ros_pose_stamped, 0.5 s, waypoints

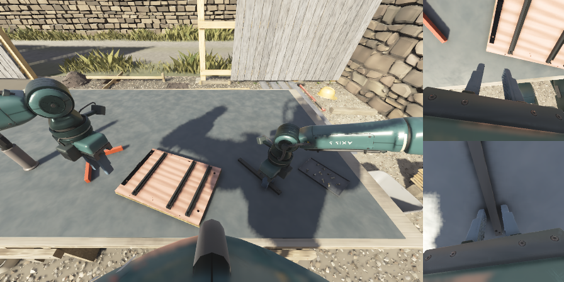R 428 -202 14, 0 0 -100, 62 -78 0, 29. L 385 305 152, 0 1 -100, -35 -94 -1, 34. Base. Head 0 43. Camera 112 0 504, 73 0 -68, 0 -100 0
right_pose: {position: {x: 0.4276, y: -0.2024, z: 0.0140}, orientation: {x: -0.944, y: -0.330, z: 0.002, w: 0.000}}
right_gripper: {position: 0.0290}
left_pose: {position: {x: 0.3848, y: 0.3048, z: 0.1521}, orientation: {x: -0.984, y: 0.176, z: 0.001, w: 0.003}}
left_gripper: {position: 0.0342}
base: {forward: 0.0000, left: 0.0000, turn_left: 0.000}
head: {pan: 0.002, tilt: 0.749}

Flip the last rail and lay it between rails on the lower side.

right_pose: {position: {x: 0.4275, y: -0.2023, z: 0.0156}, orientation: {x: -0.944, y: -0.330, z: 0.002, w: 0.001}}
right_gripper: {position: 0.0003}
left_pose: {position: {x: 0.3857, y: 0.3039, z: 0.1520}, orientation: {x: -0.984, y: 0.178, z: -0.002, w: -0.001}}
head: {pan: 0.000, tilt: 0.749}
